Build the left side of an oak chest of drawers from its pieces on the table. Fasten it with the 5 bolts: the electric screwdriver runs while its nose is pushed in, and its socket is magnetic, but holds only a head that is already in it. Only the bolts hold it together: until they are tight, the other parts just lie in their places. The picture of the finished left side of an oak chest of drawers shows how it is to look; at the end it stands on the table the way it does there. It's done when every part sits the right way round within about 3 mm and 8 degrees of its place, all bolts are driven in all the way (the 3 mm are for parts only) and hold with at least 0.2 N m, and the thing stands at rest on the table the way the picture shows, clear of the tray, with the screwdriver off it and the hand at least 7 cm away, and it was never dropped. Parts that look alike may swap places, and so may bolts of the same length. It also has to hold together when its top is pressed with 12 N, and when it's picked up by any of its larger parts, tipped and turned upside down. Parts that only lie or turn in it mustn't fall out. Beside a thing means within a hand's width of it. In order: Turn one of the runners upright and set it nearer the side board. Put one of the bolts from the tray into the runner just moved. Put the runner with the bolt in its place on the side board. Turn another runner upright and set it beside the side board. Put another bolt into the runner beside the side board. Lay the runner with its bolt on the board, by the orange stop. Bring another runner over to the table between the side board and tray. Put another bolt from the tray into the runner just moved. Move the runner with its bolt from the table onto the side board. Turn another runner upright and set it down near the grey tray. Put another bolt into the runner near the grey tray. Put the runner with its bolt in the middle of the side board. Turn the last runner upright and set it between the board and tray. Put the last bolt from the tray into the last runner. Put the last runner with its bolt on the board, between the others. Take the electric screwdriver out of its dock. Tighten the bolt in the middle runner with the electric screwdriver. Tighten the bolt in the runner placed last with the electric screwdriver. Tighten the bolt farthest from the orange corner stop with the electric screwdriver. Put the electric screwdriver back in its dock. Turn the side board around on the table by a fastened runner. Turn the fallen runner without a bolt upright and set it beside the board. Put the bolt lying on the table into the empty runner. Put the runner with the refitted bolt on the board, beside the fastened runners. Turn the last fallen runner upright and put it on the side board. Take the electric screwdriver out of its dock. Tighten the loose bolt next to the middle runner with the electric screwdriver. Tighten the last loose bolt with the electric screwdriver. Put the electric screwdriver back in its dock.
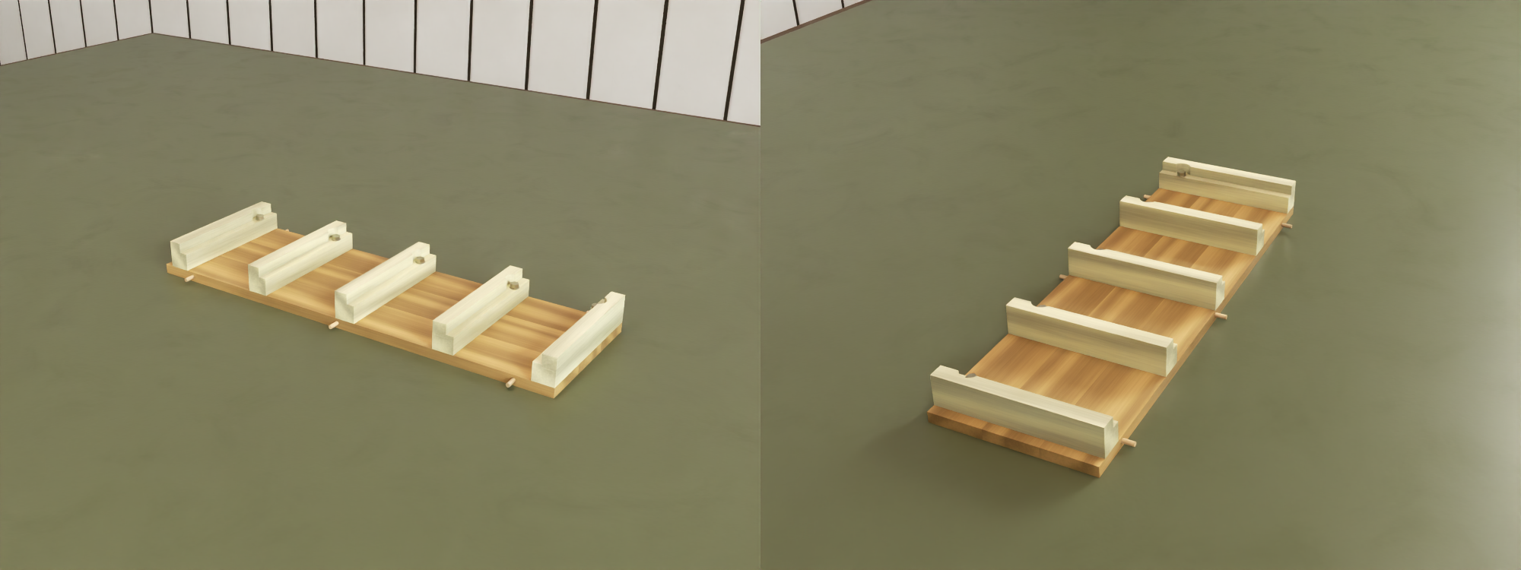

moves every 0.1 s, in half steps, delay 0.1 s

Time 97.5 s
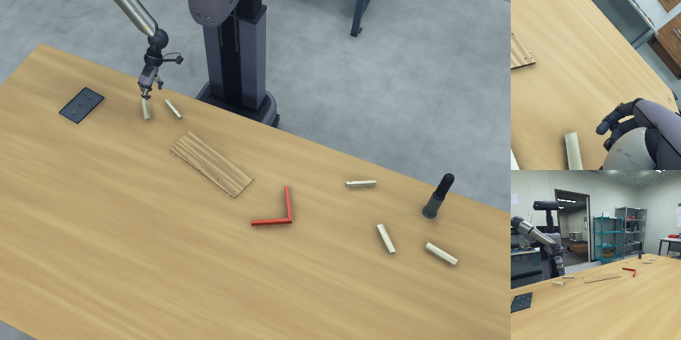C557 R395862568505600495449498414029t513506596i514559592m505537562r491534555e366773635

R364486511493460490500t500511494i500495500
R369494512493462492500t500509497i500496500
R377500511493466492500t501510499
R391504509493470492500t501509500e486506549
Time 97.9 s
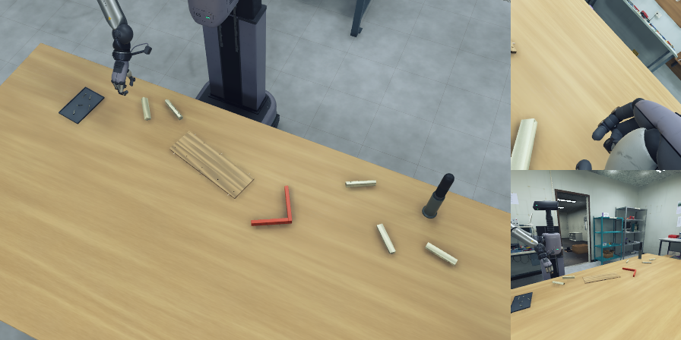C557 R371861570513599494471498404012t514520591i515552592m505537562r491534555e356776653

R405506504492474494500t501507500
R414508501495478496500t500502498i501495497m500500499r500500499e471544536
R420510500498478496500t501507496i502490494m500500497r500500497
R419516505502474494500t501512494i503486492
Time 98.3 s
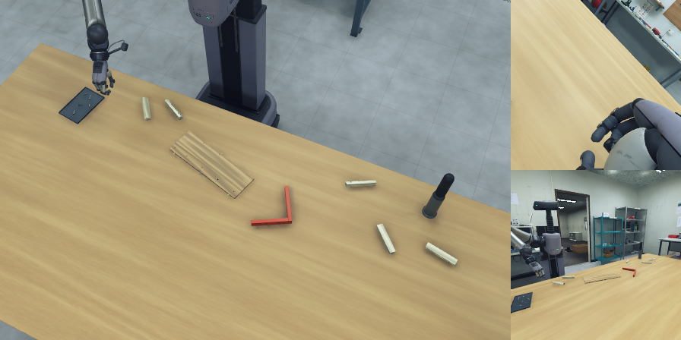C557 R359862570517598493482496402004t514525589i516547589m505537561r491534554e352782659

R410522507502470491500m500500497
R400528510500468490500t500497503i498509505m500500502r500500503
R391536509500466490500t500496502m500500502r500500503
R392544507499466492500t500496503
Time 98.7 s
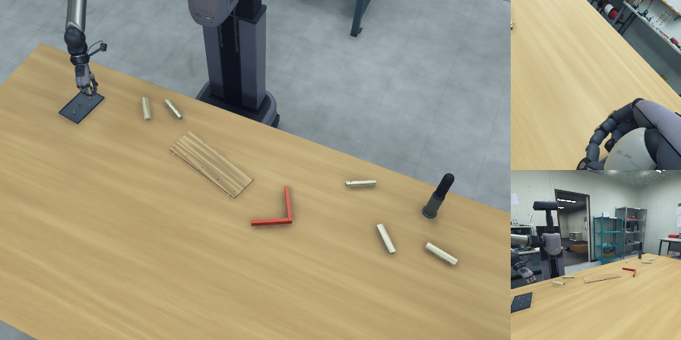C557 R343867571523597498498498400000t515529589i516548590m505537561r491534555e346799663

R401550506499468492500m500500502
R419554505498472493500
R438552503499476494500
R458548503500480497500
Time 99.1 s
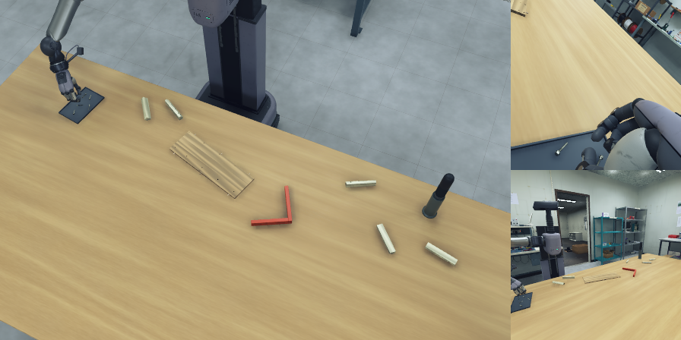C557 R328875571528596502514498401004t515528590i515551592m505537562r491534555e345809654

R473542502500486497500
R486532502
R494518501500496500500
hold
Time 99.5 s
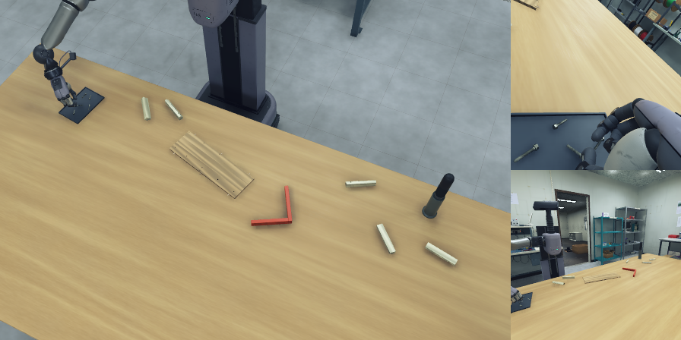C557 R325881572529596503521497402004t515528590i515551592m505537562r491534555e347814648

hold
hold
R502498501500500500500
hold
hold
R503498500
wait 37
R502490501500502500500
R503478500500504500500
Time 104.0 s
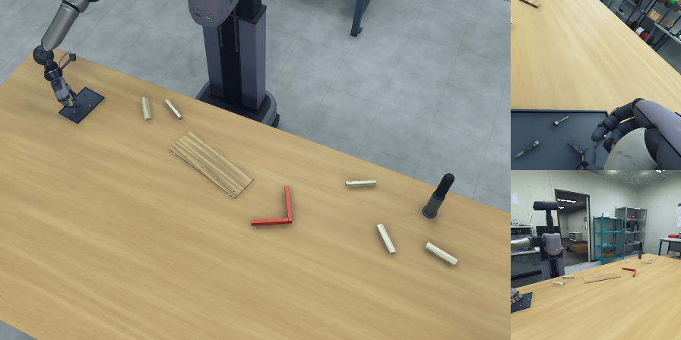C557 R325882572529596504521497402004t515528590i515551592m505537562r491534555e347814648

R503466502500512500500
R503460502500520500500
R503468502500530500500
R504482505500534500500
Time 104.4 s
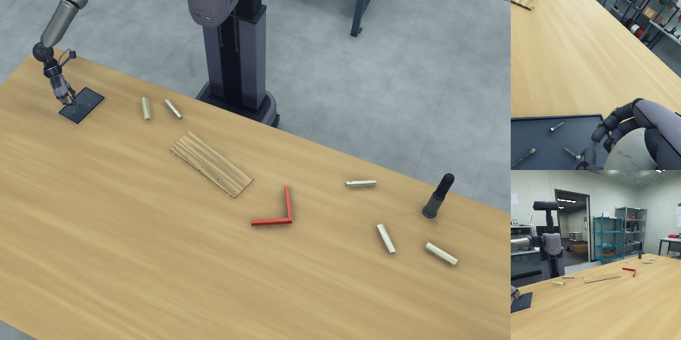C557 R325877572529596502514497401004t515528590i515551592m505537562r491534555e346810653

R504502505500536500500
R504518505500532500500
R502528504500526500500
R502530504500520500500
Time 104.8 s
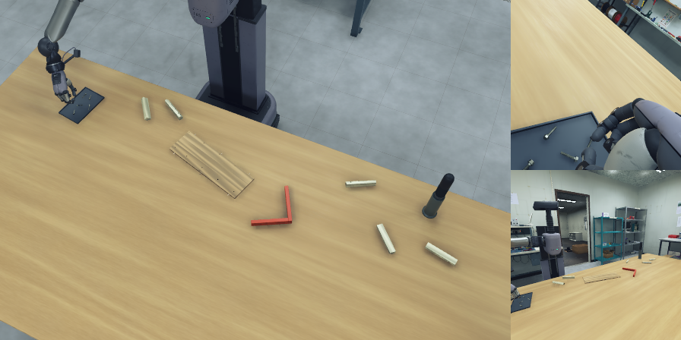C557 R325877573529596496495498400004t515528590i515551592m505537562r491534555e345808658

R503524502
R503514502
hold
R502500501500502500500
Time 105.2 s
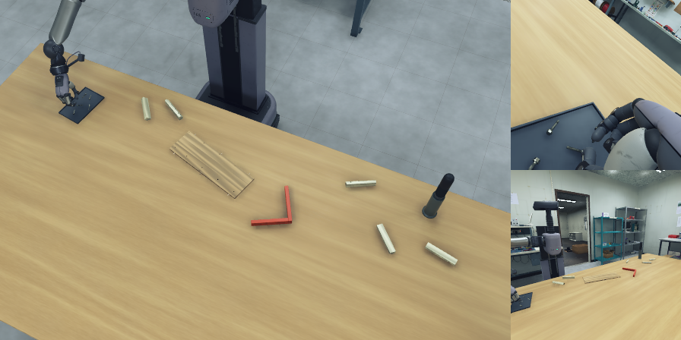C557 R325881573529596494488498401004t515528590i515551592m505537562r491534555e345809658

hold
hold
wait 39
R501490498500498500500
R501476498500494500500
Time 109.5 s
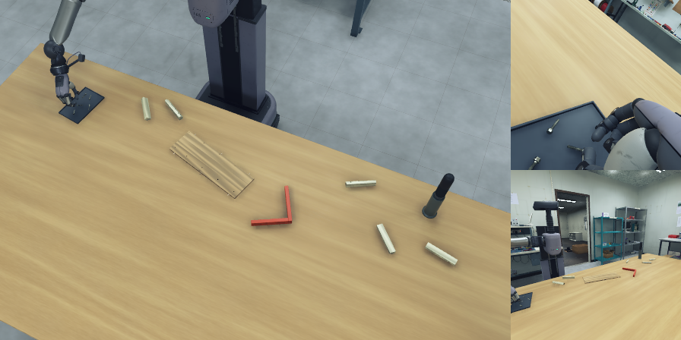C557 R325881573529596494487498401004t515528590i515551592m505537562r491534555e345808658

R501464498500486500500
R501460498499478502500
R502470497500468500500
R502486494500464500500
